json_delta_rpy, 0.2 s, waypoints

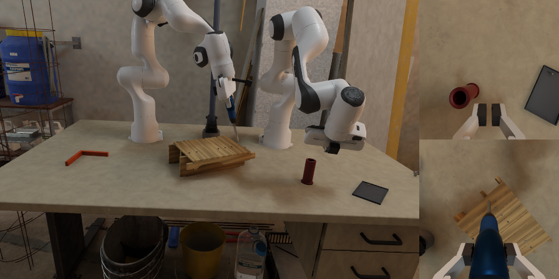R 361 63 284, 5 27 -96, 97 -25 -2, 36. L 510 440 154, -54 13 -83, 25 97 -1, 6. Camera 1474 -35 515, -94 2 -33, 0 100 5

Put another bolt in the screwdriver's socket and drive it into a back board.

{"right": {"position": {"x": 0.2, "y": 0.3, "z": 1.2}, "rotation": {"roll": 0.1, "pitch": 0.0, "yaw": 0.0}, "grip": 0.34}, "left": {"position": {"x": -3.5, "y": 30.1, "z": -8.0}, "rotation": {"roll": -1.0, "pitch": -4.9, "yaw": -16.5}, "grip": 0.10}}
